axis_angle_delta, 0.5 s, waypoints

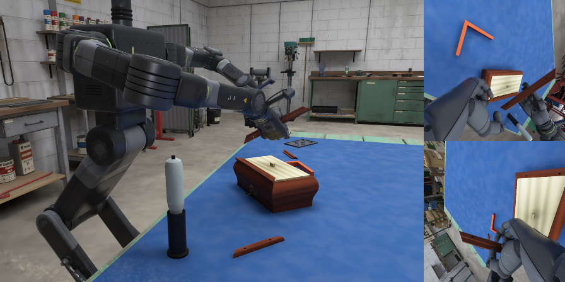R 494 118 225, 5 100 5, 38 3 -92, 8, tips 18 30 107, 18 62 107, 6 45 63, -10 43 56, -22 42 51. L 389 191 214, 13 -99 -7, -39 -12 91, 20, tips 17 -22 107, 17 -71 108, 6 -44 75, -10 -40 66, -22 -40 59. Base. Camera 639 -885 401, -35 91 -24, 93 36 -1

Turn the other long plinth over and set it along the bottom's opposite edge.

right position: 3.0 5.0 1.4; rotation: 0.45 0.80 -0.40 10.5; gripper: 0.0; thumb: 0.0 0.7 -0.3; index: 0.2 -0.7 -0.4; middle: 0.0 0.0 0.0; ring: 0.0 0.0 0.0; little: 0.1 0.0 0.1
left position: 1.9 4.0 2.6; rotation: 0.38 0.49 0.78 9.4; gripper: 2.0; middle: 0.0 0.0 -0.1; ring: 0.0 0.0 0.0; little: 0.0 0.0 0.0
base: 0.0 0.0 0.0
